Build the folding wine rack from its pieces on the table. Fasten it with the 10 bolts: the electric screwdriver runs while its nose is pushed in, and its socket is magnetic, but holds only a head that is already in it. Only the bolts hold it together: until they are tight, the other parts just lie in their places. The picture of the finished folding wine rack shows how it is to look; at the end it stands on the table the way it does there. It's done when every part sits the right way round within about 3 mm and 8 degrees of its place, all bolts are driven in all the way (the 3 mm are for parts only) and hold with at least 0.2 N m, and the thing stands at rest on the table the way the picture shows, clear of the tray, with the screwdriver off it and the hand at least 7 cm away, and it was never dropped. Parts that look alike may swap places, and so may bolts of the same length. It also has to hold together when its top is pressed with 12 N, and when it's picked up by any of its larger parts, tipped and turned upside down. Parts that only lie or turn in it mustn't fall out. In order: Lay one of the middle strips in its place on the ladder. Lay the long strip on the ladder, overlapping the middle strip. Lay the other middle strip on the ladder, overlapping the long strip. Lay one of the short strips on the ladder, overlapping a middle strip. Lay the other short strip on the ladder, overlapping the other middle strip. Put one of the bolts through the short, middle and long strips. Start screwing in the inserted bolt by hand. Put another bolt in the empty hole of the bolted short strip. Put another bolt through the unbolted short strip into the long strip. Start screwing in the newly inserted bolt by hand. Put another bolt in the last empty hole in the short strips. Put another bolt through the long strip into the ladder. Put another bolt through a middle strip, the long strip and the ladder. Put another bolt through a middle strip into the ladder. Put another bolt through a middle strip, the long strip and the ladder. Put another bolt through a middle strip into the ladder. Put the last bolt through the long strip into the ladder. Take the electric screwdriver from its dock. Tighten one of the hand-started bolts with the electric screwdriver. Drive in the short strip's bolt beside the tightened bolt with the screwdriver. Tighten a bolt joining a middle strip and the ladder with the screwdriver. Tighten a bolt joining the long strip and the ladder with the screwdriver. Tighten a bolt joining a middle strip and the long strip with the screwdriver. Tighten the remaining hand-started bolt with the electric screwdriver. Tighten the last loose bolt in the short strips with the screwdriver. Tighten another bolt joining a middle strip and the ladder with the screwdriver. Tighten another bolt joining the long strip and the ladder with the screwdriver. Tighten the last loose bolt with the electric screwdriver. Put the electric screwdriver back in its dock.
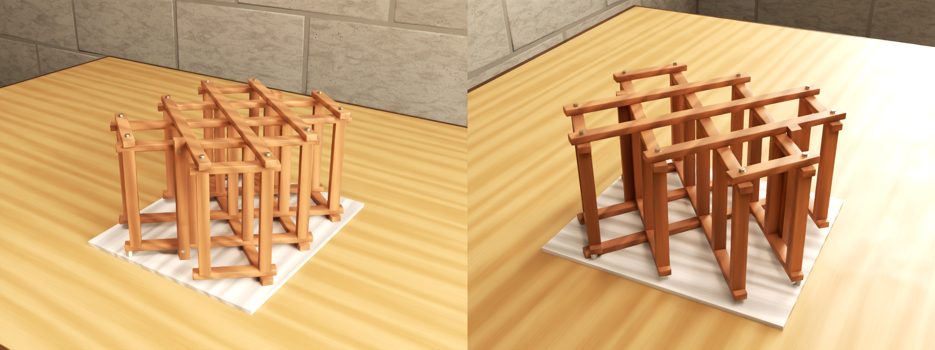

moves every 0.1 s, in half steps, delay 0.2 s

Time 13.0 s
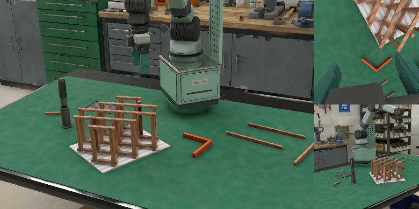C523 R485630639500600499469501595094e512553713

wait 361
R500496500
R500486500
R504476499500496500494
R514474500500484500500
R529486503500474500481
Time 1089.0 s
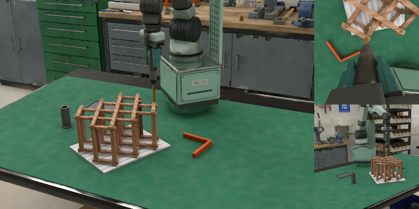C523 R495638673499600501439498579034e517539740

R500506500
hold
hold
hold
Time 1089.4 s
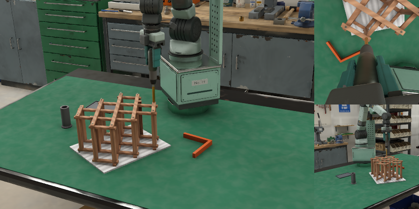C523 R495639673499600501439499579034e517539740

hold
hold
hold
hold
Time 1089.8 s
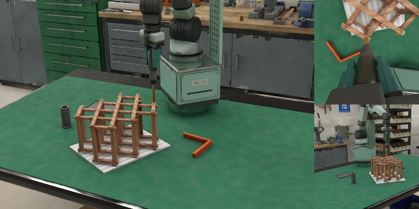C523 R495639673499600501439499579034e517539740

R500506500
hold
hold
hold
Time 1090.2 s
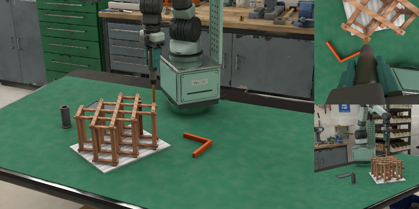C523 R495639673499600501439499579034e517539740

hold
hold
R500506502
hold
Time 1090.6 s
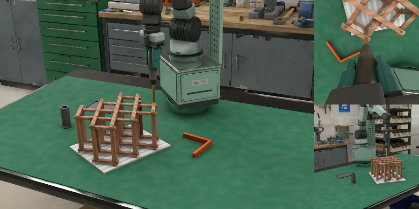C523 R495639673499600501439499579034e517539740

hold
hold
hold
hold
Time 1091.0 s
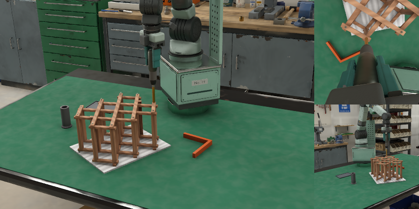C523 R494639674499600500439499579034e517539740

R500506500
hold
hold
hold
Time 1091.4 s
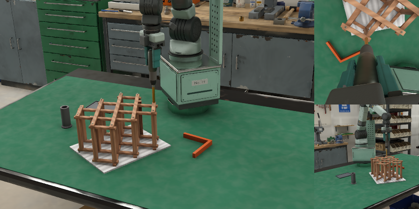C523 R494639674499600501439499579034e517539740

hold
hold
hold
R500506502
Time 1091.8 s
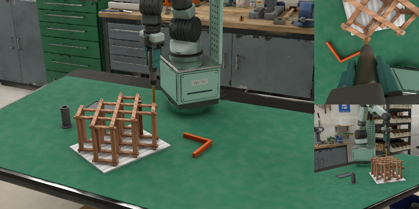C523 R494639673499600501439499579034e517539740

hold
hold
hold
hold
